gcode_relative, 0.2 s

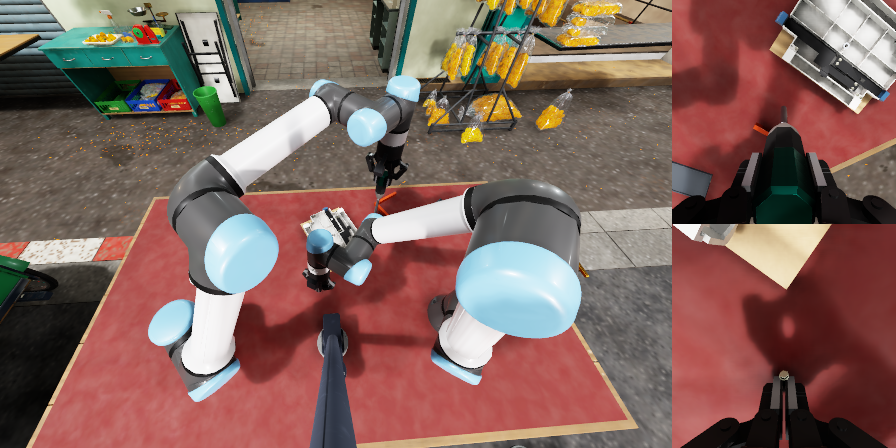R 189 43 27, -14 8 -99, -50 -87 0, 2. L 445 -196 318, -2 0 -100, 50 87 -1, 33. Camera -89 -5 852, 56 -4 -83, -6 -100 0

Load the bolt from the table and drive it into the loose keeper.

T1 G91 G1 X0.0 Y-0.1 Z19.8 A0.0 B0.0 C0.0 S0.0
T2 G91 G1 X0.0 Y0.0 Z0.0 A0.0 B0.0 C0.0 S0.0
